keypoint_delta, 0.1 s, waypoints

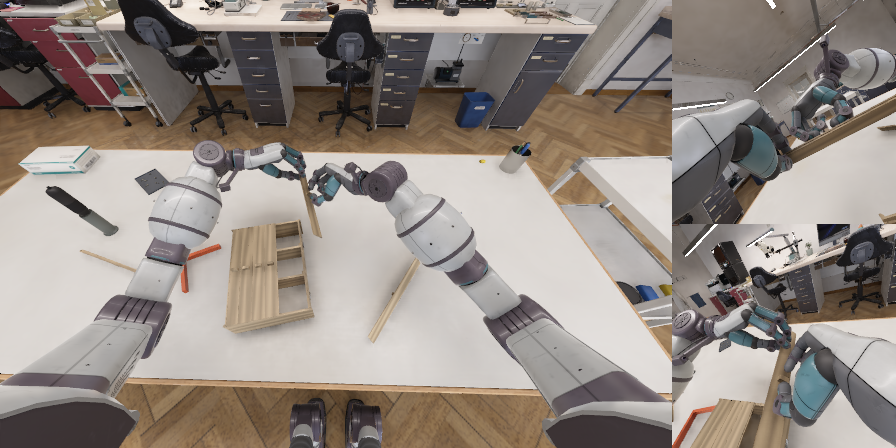R -79 511 484, -76 63 -16, -17 5 98, 10, tips 24 37 133, 26 80 136, 9 54 93. L -122 499 566, 65 74 15, -71 67 -22, 0, tips 22 -48 153, 30 -67 154, 6 -69 154. Base. Camera 714, 0 81 59, 100 0 0

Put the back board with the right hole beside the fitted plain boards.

R493507499499500504500500495t500500500i500500500m500500500 L500500501500500498500500498t502484495i500511495m501506497 B500501500
